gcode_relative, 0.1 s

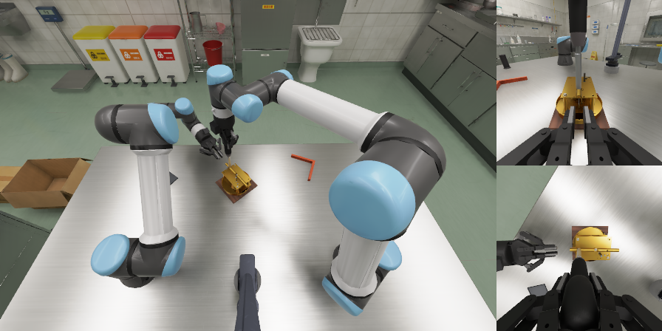R 465 77 279, 1 1 -100, -78 -63 -1, 35. L 540 141 109, -76 -62 -21, -63 78 0, 12. Camera -86 -1 856, 60 -1 -80, -2 -100 0

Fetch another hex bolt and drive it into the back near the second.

T1 G91 G1 X0.0 Y0.0 Z1.0 A0.0 B0.0 C0.0 S25.1
T2 G91 G1 X0.0 Y1.1 Z-0.1 A0.0 B0.0 C0.0 S15.0
